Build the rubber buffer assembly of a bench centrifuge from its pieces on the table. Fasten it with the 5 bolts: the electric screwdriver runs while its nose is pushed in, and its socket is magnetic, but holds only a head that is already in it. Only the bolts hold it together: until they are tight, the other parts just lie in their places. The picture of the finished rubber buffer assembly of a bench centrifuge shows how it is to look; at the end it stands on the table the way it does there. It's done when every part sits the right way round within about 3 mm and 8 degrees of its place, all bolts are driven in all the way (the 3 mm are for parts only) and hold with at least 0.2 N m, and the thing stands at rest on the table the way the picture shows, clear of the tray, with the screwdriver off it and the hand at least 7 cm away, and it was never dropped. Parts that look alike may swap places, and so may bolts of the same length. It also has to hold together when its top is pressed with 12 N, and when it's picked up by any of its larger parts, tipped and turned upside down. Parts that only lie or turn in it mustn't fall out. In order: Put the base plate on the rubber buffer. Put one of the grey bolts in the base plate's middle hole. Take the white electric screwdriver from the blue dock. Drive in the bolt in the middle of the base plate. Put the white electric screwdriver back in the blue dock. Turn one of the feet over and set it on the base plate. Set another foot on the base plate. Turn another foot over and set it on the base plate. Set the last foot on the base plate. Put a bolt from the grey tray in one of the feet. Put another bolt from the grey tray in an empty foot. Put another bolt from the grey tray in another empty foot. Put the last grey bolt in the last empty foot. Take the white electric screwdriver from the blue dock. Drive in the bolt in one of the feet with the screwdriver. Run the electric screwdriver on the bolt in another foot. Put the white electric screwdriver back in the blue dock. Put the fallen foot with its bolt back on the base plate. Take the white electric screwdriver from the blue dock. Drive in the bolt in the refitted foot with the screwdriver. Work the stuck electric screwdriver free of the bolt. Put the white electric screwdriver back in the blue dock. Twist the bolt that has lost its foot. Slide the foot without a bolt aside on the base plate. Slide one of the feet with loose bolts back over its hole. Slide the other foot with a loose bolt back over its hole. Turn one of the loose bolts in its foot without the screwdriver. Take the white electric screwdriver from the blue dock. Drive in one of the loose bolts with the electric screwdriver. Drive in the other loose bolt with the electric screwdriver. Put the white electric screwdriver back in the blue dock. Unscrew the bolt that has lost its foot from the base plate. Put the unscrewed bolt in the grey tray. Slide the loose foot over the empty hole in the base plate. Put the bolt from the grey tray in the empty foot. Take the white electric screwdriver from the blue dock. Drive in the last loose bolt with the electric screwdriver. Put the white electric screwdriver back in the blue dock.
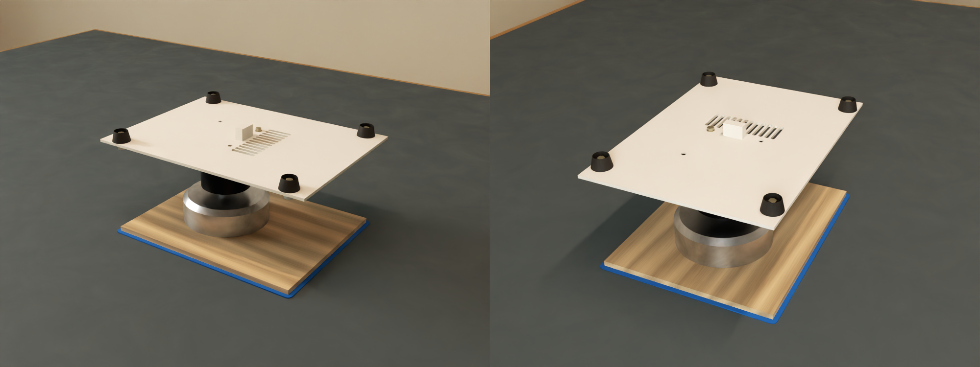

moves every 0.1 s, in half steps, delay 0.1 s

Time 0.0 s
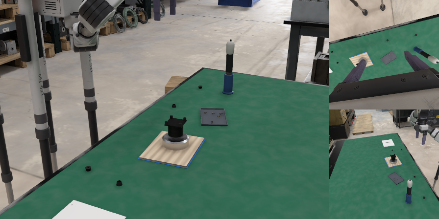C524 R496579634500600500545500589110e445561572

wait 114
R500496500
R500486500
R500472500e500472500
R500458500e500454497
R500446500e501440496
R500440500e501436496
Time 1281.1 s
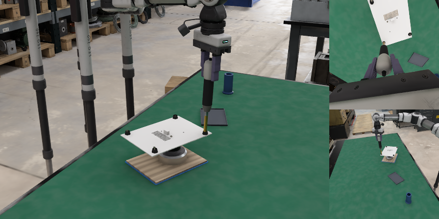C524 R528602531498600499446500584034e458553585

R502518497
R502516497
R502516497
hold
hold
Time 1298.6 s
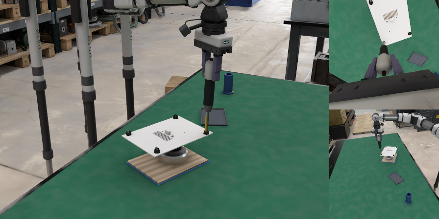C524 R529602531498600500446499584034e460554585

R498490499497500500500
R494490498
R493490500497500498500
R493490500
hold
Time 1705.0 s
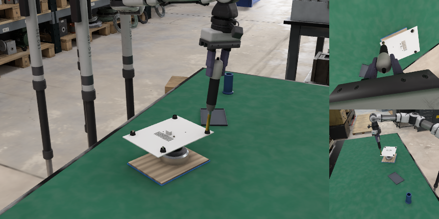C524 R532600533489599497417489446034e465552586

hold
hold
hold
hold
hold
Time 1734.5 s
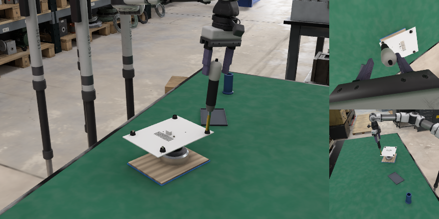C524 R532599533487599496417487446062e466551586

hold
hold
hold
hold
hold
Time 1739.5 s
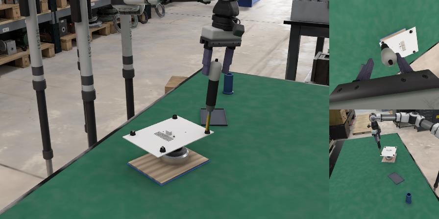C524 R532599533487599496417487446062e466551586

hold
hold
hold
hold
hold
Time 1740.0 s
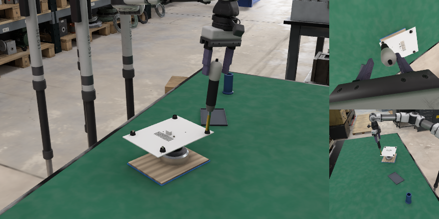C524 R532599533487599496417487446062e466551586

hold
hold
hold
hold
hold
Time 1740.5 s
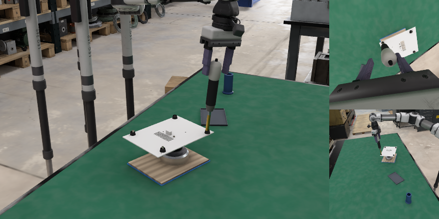C524 R532599533487599496417487446062e466551586

hold
hold
hold
hold
hold
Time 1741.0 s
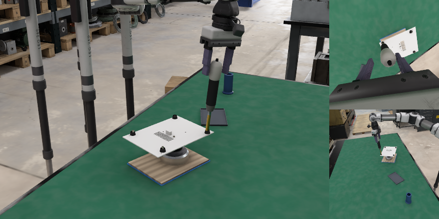C524 R532599533487599496417487446062e466551586

hold
hold
hold
hold
hold
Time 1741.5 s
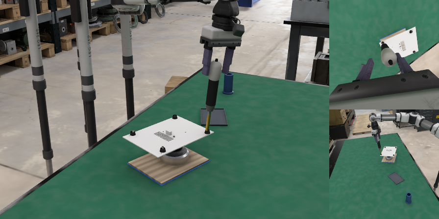C524 R532599533487599496417487446062e466551586

hold
hold
hold
hold
hold
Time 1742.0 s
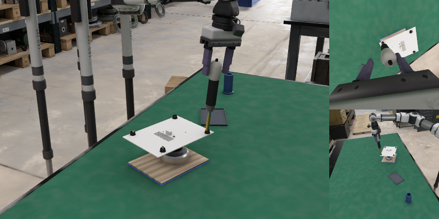C524 R532599533487599496417487446062e466551586

hold
hold
hold
hold
hold
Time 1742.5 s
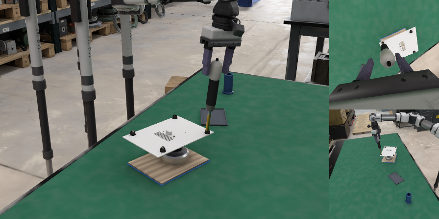C524 R532599533487599496417487446062e466551586

hold
hold
hold
hold
hold
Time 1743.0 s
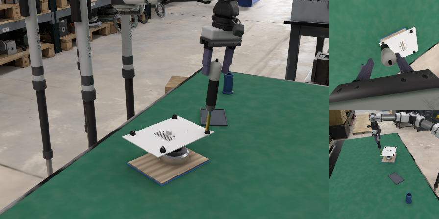C524 R532599533487599496417487446062e466551586

hold
hold
hold
hold
hold
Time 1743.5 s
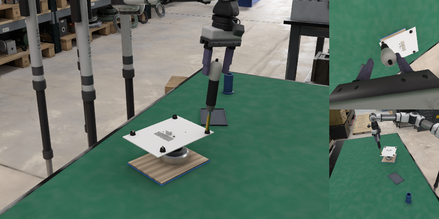C524 R532599533487599496417487446062e466551586

hold
hold
hold
hold
hold
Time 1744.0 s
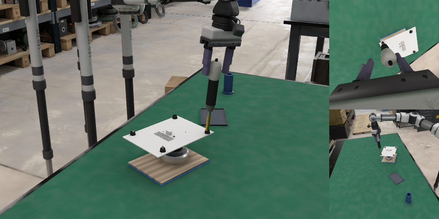C524 R532599533487599496417487446062e466551586

hold
hold
hold
hold
hold
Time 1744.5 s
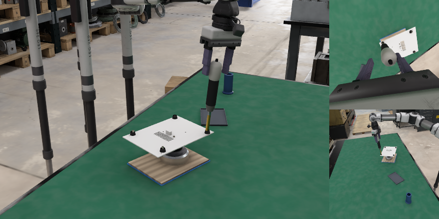C524 R532599533487599496417487446062e466551586

hold
hold
hold
hold
hold
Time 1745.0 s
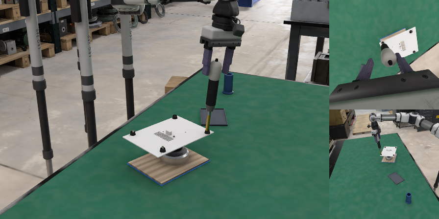C524 R532599533487599496417487446062e466551586

hold
hold
hold
hold
R498502496501500498500
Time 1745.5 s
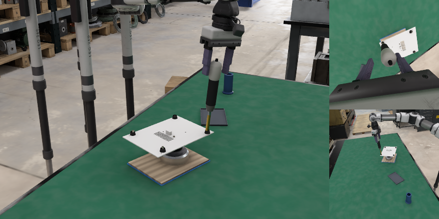C524 R532599533487599496417487446062e466551586

R498506493504500498500
R496508489508500496500
R497510488511500496500
R495510486511500496500
R497510488508500496496
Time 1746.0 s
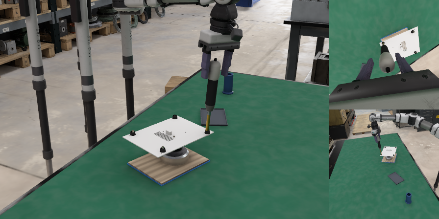C524 R531601530490599503417493445062e468554585

R497506490507500498500
R498504493504500498500
R500502497503500500506
hold
R500500500500500500500
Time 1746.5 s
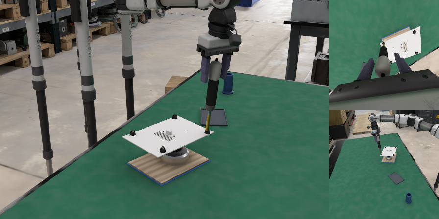C524 R531602529491599506417496445058e470555585

hold
hold
hold
hold
hold
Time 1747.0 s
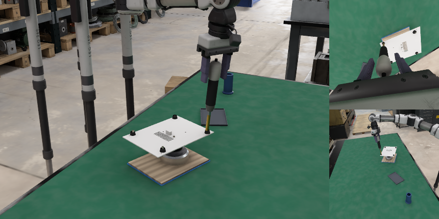C524 R531602528492599506417496445058e470555585

hold
hold
hold
hold
hold
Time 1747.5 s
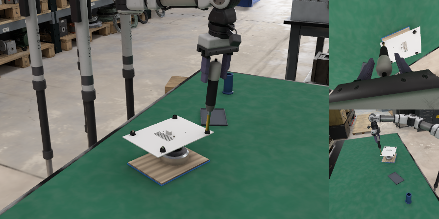C524 R531602528492599506417496445058e470555585

hold
hold
hold
hold
hold
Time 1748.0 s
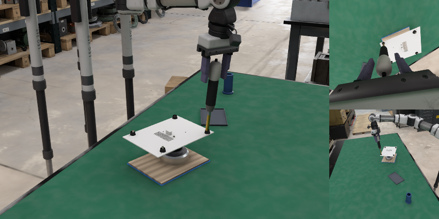C524 R531602528492599506417496445058e470555585

hold
hold
hold
hold
hold
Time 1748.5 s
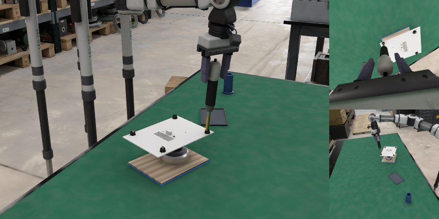C524 R531602528492599506417496445058e470555585

hold
hold
hold
R500498503
R501498506500500497500
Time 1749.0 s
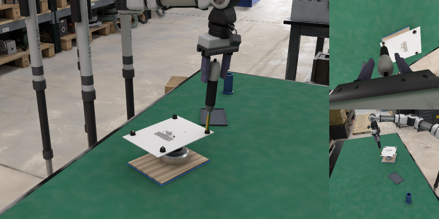C524 R531602529492599506417496445058e469555585

hold
hold
hold
hold
hold
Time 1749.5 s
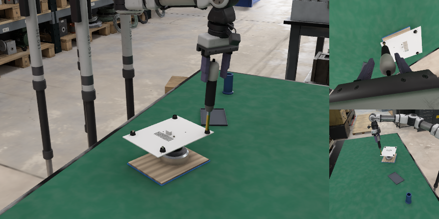C524 R531602529493600506417497445058e468555585

hold
hold
hold
hold
hold
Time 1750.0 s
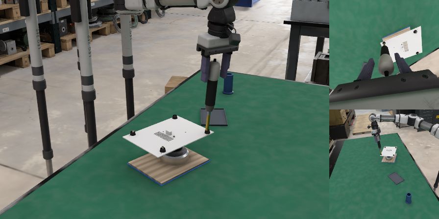C524 R531602529493600506417497445058e468555585

hold
hold
hold
R500500500500500500460
R500500500500500500460
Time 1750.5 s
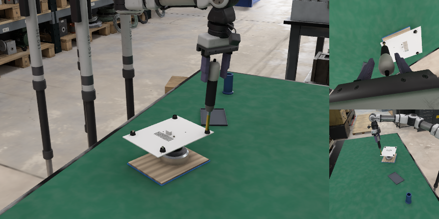C524 R531602529493600506417497445058e468555585

R500500500500500500460
R500500500500500500460
R500500500500500500465
hold
hold
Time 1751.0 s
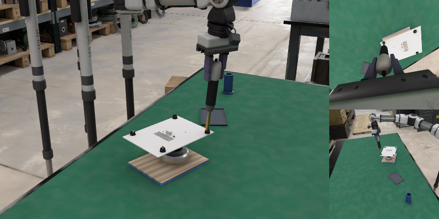C524 R531602529492600506417497445034e468555585

hold
hold
hold
hold
hold
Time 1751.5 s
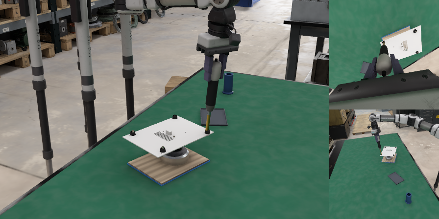C524 R531602529492599507417497445034e469555585

hold
hold
hold
hold
hold
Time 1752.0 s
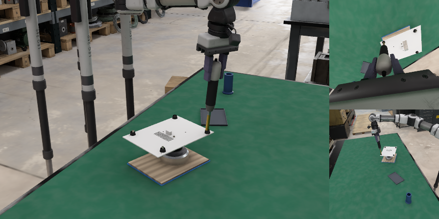C524 R531602529492599507417497445034e469555585

hold
hold
hold
hold
hold
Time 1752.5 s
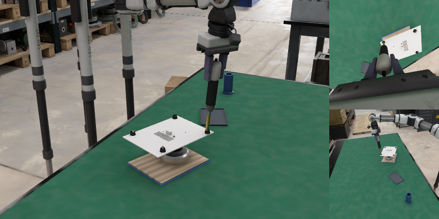C524 R531602529492599507417497445034e469555585

hold
hold
hold
R501500498
hold
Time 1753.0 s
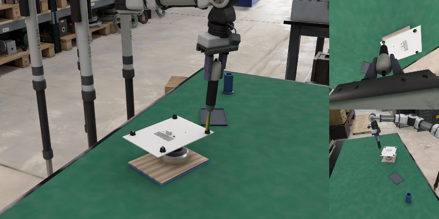C524 R531602529492599507417497445033e469555585

hold
hold
hold
hold
hold
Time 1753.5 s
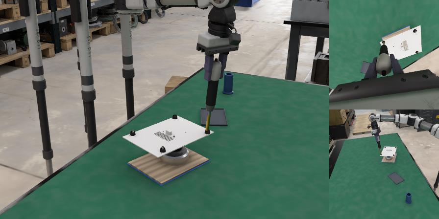C524 R531602530491599507417497445033e469554585

hold
hold
hold
hold
hold
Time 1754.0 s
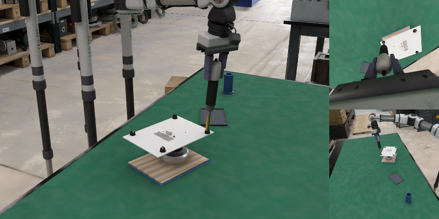C524 R531601530491599507417497445034e469554585

hold
hold
hold
hold
hold
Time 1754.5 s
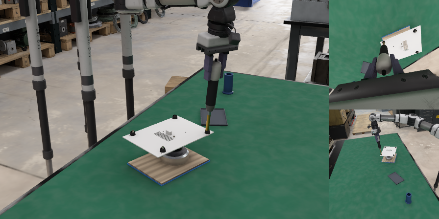C524 R531601529492599507417497445034e469555585

hold
hold
hold
hold
hold
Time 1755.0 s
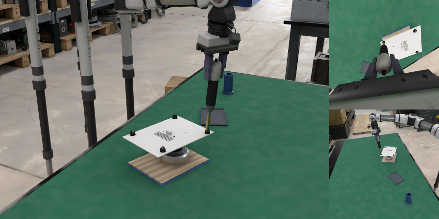C524 R531601529492599507417497445034e469554585

hold
hold
hold
R502504497
R502502497
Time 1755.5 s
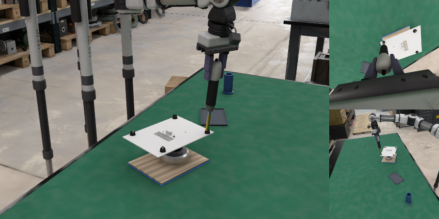C524 R531601529492599507417497445034e469554585

hold
R501502498
hold
hold
hold
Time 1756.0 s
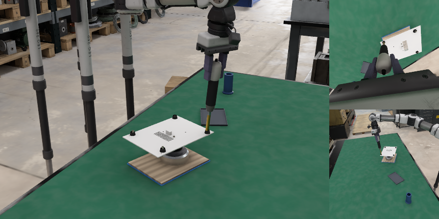C524 R531601529492599507417497445034e469554585

hold
hold
hold
hold
hold
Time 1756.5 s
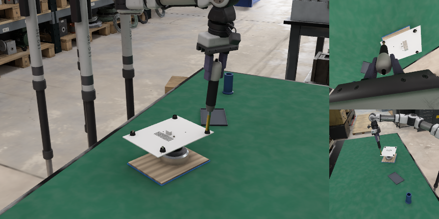C524 R531601529492599507417497445034e469554585

hold
hold
hold
hold
hold
